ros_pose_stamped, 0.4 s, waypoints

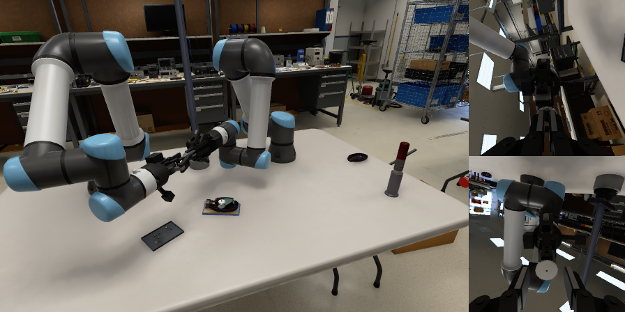R 396 -107 238, -71 71 0, -69 -69 -20, 41. L 362 -72 232, 71 -71 1, 17 16 -97, 5. Camera 1144 -149 581, -87 25 -43, 30 95 -4
right_pose: {position: {x: 0.3956, y: -0.1069, z: 0.2377}, orientation: {x: -0.676, y: 0.204, z: 0.625, w: 0.334}}
right_gripper: {position: 0.0415}
left_pose: {position: {x: 0.3615, y: -0.0722, z: 0.2325}, orientation: {x: -0.193, y: 0.678, z: -0.620, w: 0.344}}
left_gripper: {position: 0.0048}

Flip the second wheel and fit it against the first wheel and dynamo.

right_pose: {position: {x: 0.3956, y: -0.1070, z: 0.2379}, orientation: {x: -0.678, y: 0.208, z: 0.624, w: 0.327}}
right_gripper: {position: 0.0160}
left_pose: {position: {x: 0.3616, y: -0.0725, z: 0.2325}, orientation: {x: -0.193, y: 0.678, z: -0.620, w: 0.344}}
left_gripper: {position: 0.0000}
